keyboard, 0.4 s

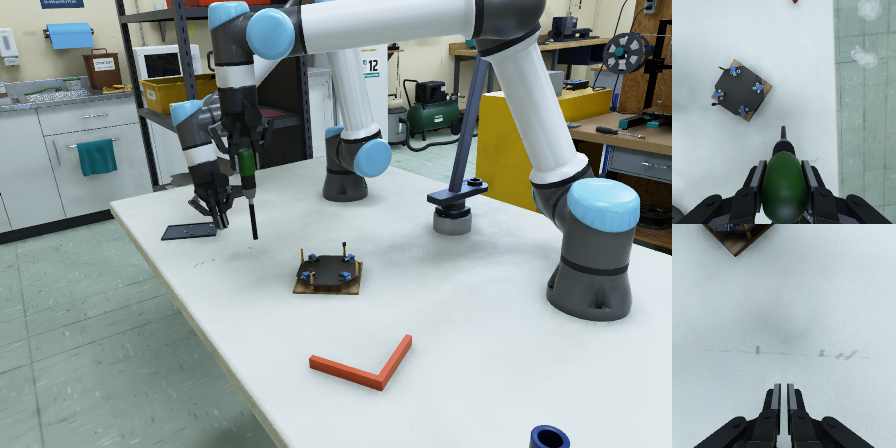R -316 456 1163, 20 96 -17, -76 5 -64, 6. L -200 259 994, 0 100 0, -88 0 -47, 36. Camera 1295, -2 38 92, 100 5 0

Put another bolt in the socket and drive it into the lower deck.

R> a56 f1 w66 i14 e20 j9 z2 L> a2 f3 w1 x10
